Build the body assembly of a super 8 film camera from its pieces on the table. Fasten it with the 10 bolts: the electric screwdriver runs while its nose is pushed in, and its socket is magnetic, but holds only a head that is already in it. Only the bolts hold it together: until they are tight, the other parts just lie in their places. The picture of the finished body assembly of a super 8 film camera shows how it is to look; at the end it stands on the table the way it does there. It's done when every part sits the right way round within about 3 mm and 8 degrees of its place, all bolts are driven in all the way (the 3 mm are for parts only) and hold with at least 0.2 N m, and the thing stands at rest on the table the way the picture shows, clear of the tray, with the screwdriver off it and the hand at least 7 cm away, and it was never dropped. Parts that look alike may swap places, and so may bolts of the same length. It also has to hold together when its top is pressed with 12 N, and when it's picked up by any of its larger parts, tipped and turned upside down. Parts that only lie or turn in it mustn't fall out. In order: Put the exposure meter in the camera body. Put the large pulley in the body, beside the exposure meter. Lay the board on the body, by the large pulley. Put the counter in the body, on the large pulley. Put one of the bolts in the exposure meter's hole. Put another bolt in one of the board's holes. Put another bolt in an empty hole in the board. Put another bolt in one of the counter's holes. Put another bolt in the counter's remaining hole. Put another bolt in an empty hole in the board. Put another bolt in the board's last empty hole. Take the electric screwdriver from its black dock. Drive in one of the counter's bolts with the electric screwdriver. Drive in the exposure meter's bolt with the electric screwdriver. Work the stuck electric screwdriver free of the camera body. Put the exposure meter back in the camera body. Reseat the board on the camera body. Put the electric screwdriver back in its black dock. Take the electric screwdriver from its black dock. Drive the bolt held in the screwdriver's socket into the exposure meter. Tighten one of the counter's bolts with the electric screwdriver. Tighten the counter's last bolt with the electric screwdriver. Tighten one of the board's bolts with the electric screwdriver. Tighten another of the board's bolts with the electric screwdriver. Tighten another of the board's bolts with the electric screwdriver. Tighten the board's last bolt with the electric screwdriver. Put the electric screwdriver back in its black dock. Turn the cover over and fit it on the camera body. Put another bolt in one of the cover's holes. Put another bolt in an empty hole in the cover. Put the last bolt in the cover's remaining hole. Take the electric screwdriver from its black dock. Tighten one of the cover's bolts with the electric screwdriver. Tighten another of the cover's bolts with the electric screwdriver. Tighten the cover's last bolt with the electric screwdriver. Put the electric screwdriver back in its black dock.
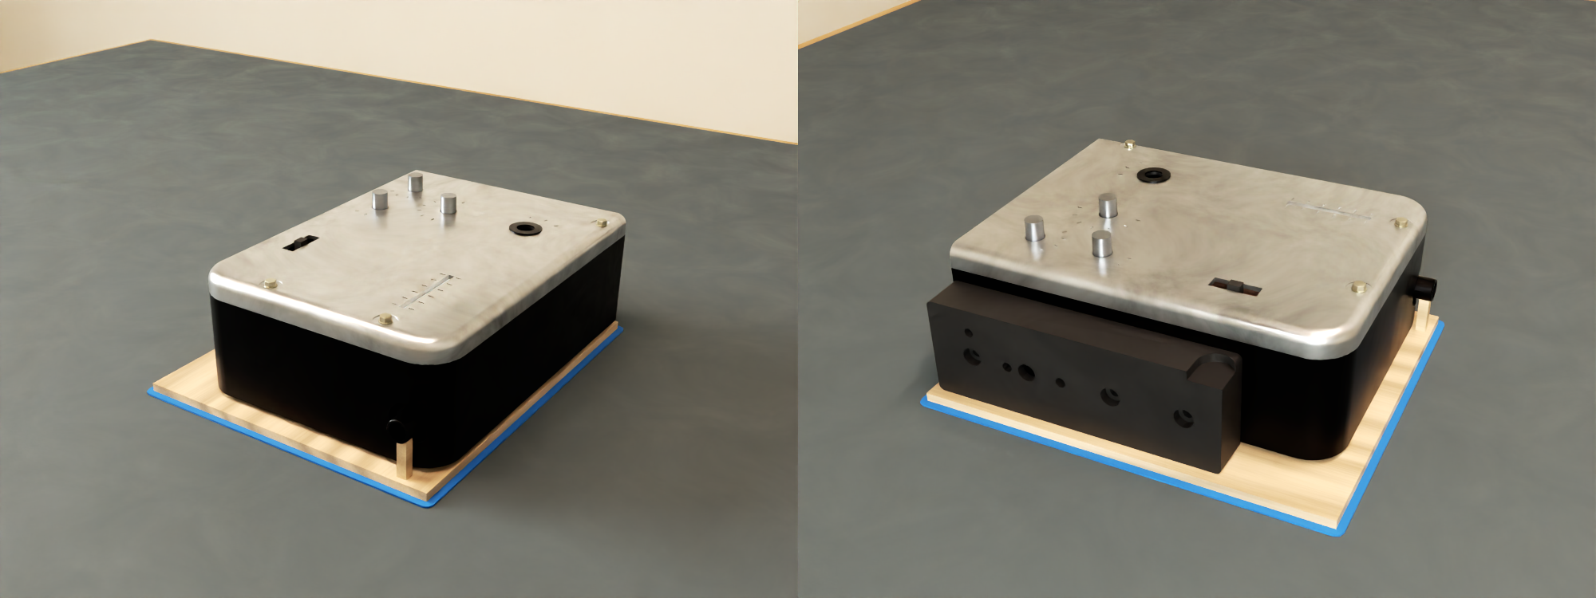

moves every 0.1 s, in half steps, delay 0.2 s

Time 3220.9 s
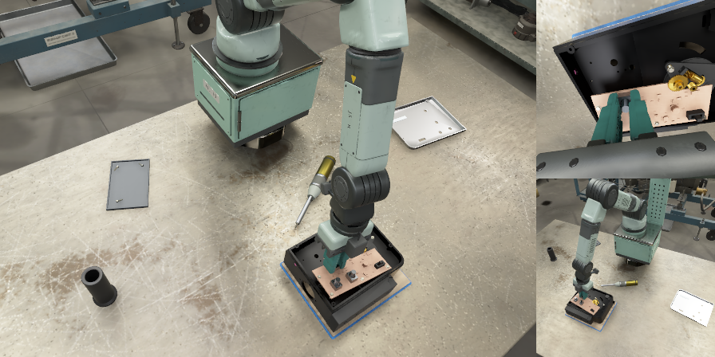C553 R547688336500599483588508547015e536560384

hold
hold
hold
hold
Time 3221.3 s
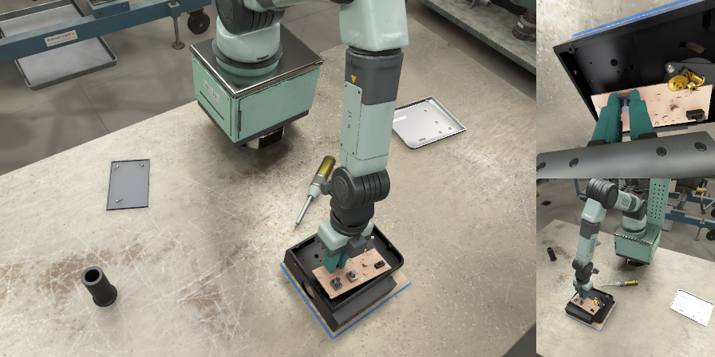C553 R547688336500599483588508547015e536560384

hold
hold
hold
hold
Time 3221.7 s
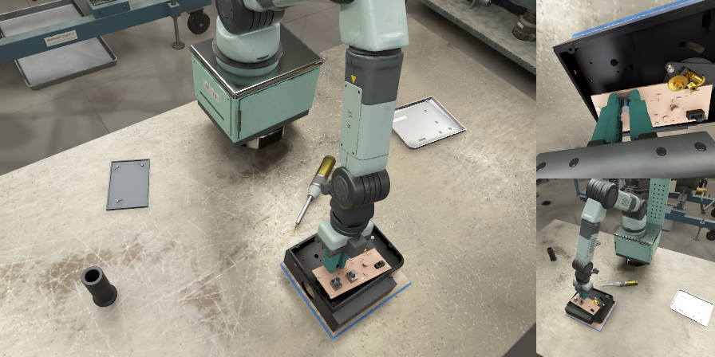C553 R547688336500599483588508547015e536560385

hold
hold
hold
hold
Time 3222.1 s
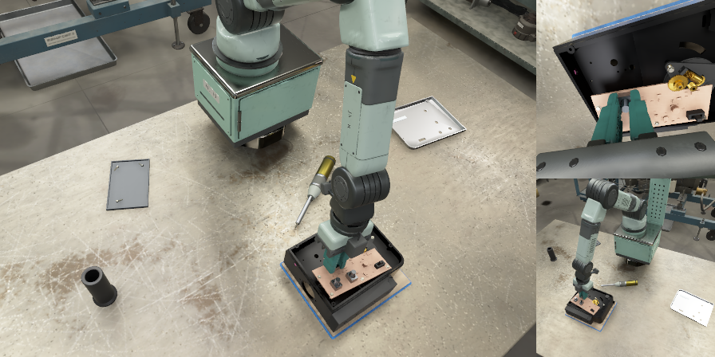C553 R547688336500599483588508547015e536560385

hold
hold
hold
hold
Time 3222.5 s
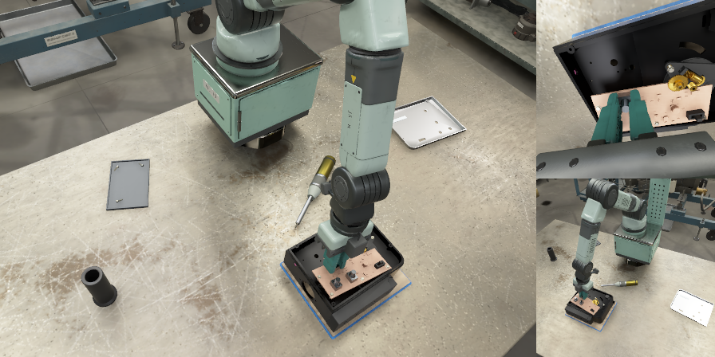C553 R547688336500599483588508547015e536560385

hold
hold
hold
hold
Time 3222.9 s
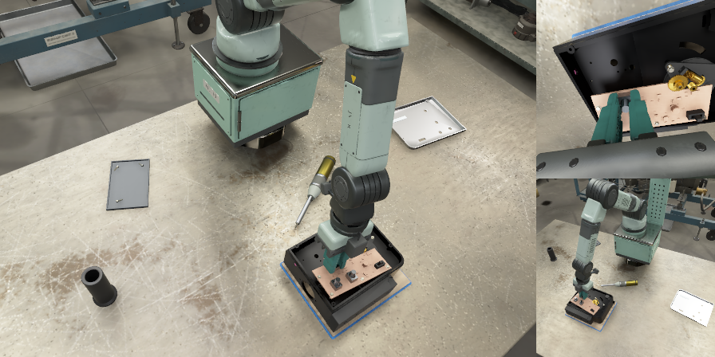C553 R547688336500599483588508547015e536560385

hold
hold
hold
hold
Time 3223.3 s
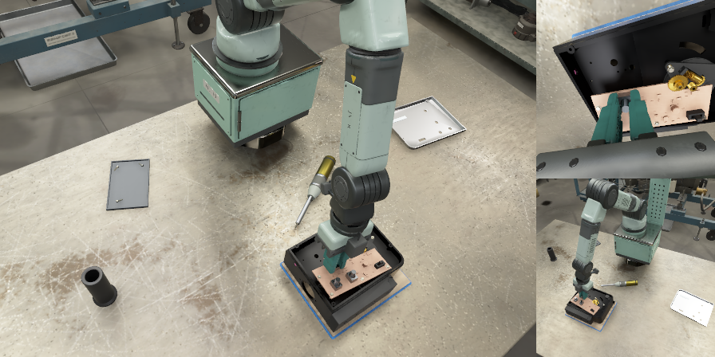C553 R547688336500599483588508547015e536560385

hold
hold
hold
hold
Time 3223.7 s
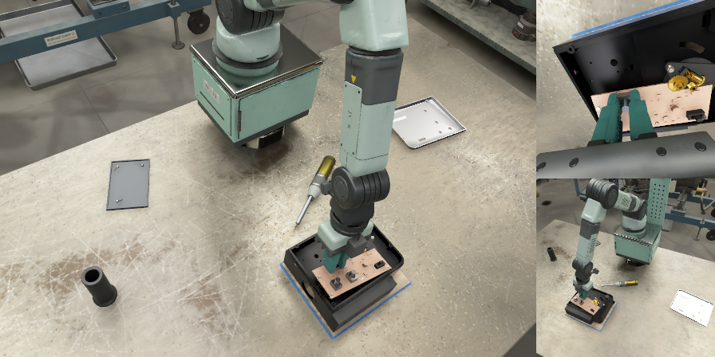C553 R547688336500599483588508547015e536560385

hold
hold
hold
hold
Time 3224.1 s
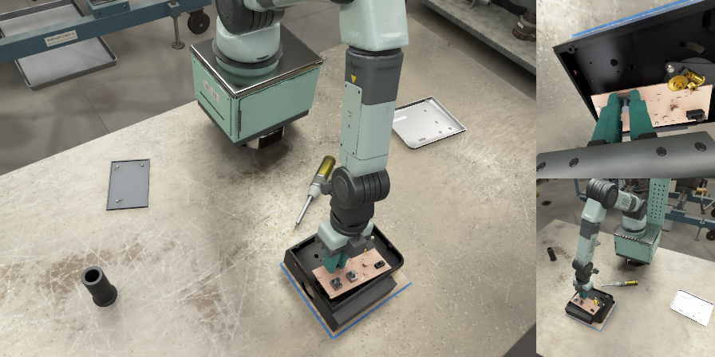C553 R547688336500599483588508547015e536560385

hold
hold
hold
hold
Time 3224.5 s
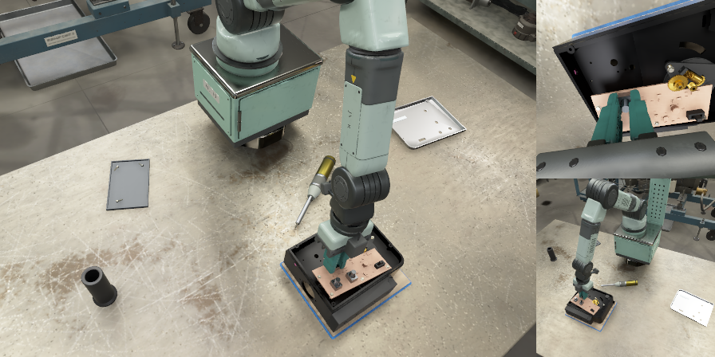C553 R547688336500599483588508547015e536560385

hold
hold
hold
hold
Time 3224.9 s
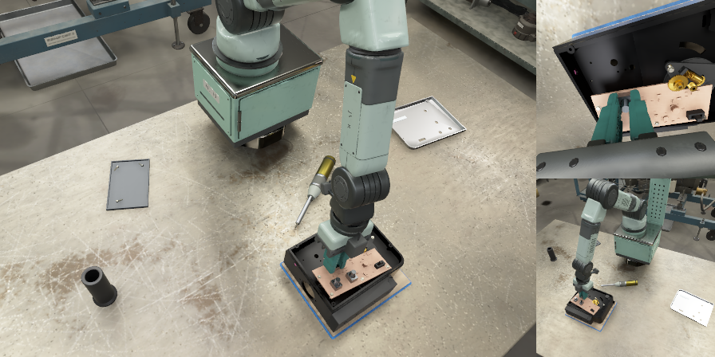C553 R547688336500599483588508547015e536560385

hold
hold
hold
hold
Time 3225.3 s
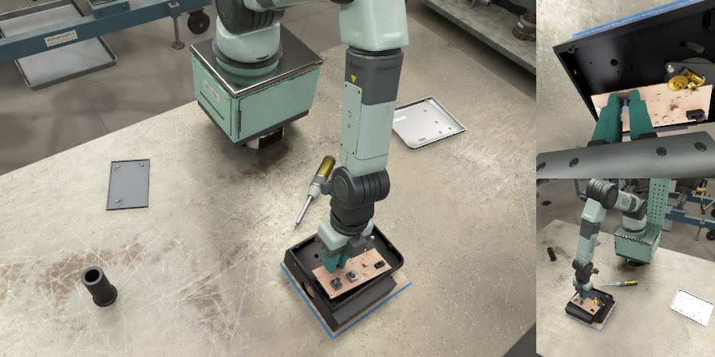C553 R547688336500599483588508547015e536560385

hold
hold
hold
hold
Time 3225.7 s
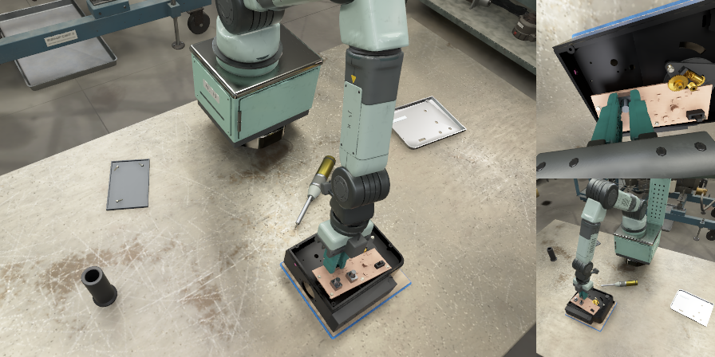C553 R547688336500599483588508547015e536560385

hold
hold
hold
hold
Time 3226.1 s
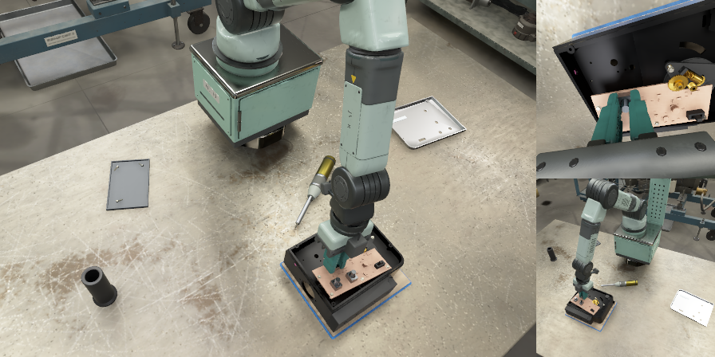C553 R547688336500599483588508547015e536560385

hold
hold
hold
hold
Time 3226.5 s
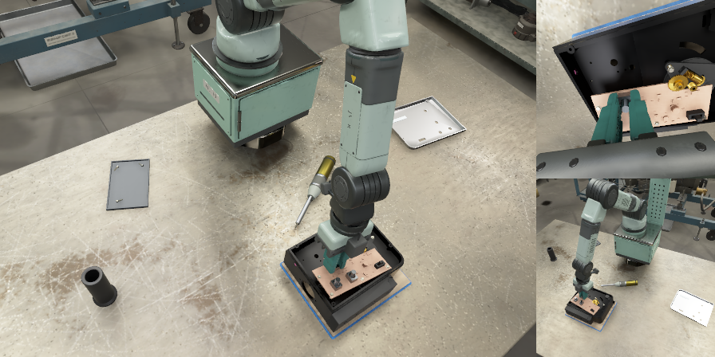C553 R547688336500599483588508547015e536560385

hold
hold
hold
hold
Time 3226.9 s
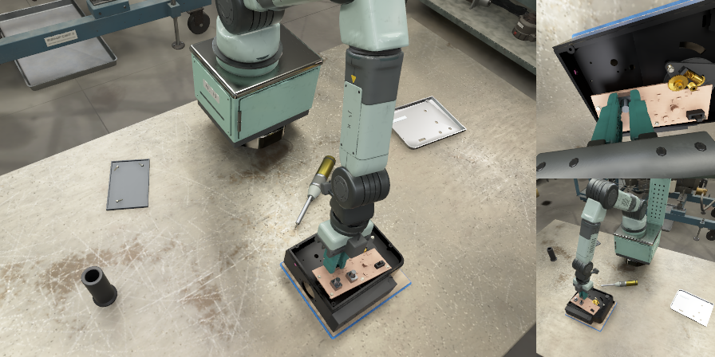C553 R547688336500599483588508547015e536560385

hold
hold
hold
hold
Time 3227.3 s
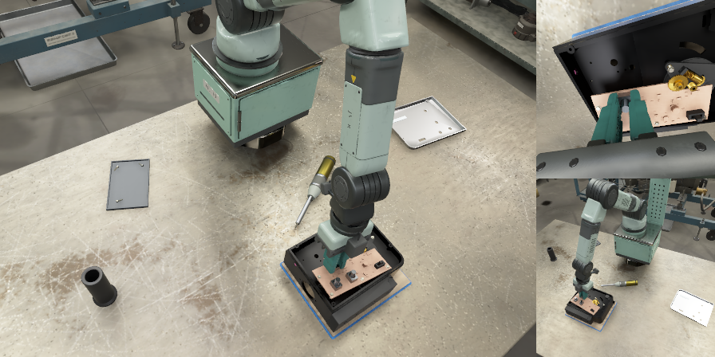C553 R547688336500599483588508547015e536560385

hold
hold
hold
hold
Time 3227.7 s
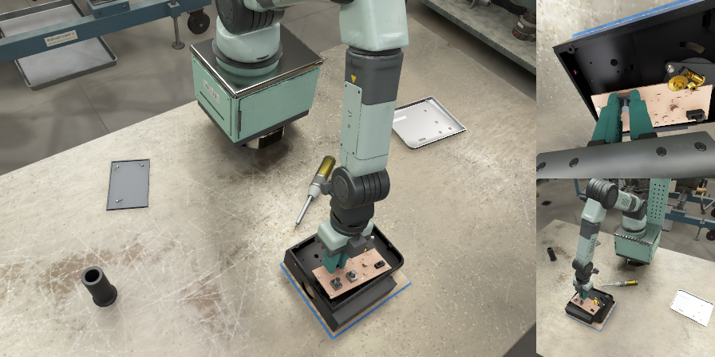C553 R547688336500599483588508547015e536560385

hold
hold
hold
hold
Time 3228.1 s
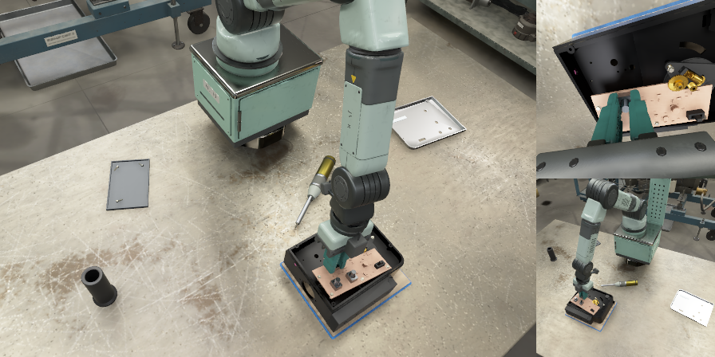C553 R547688336500599483588508547015e536560385

hold
hold
hold
hold
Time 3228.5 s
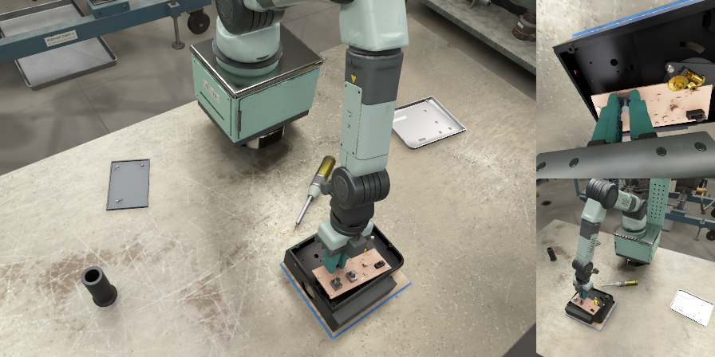C553 R547688336500599483588508547015e536560385

hold
hold
hold
hold
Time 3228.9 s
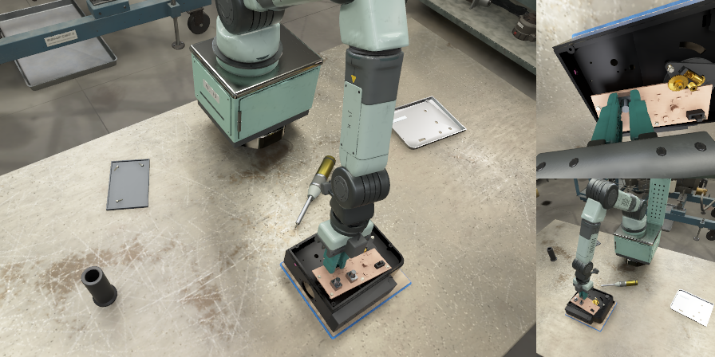C553 R547688336500599483588508547015e536560385

hold
hold
hold
hold
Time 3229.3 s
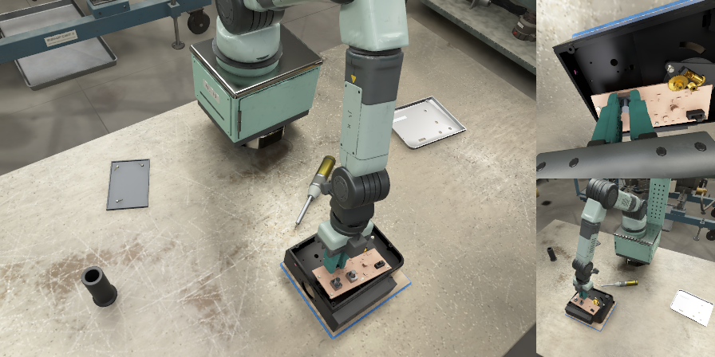C553 R547688336500599483588508547015e536560385

hold
hold
R500498500497498499500
hold
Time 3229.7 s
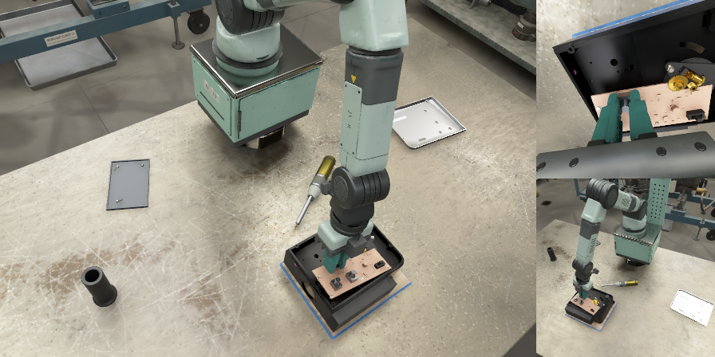C553 R547688336500599483588508547015e536560385

R500498500496500498500
hold
hold
hold
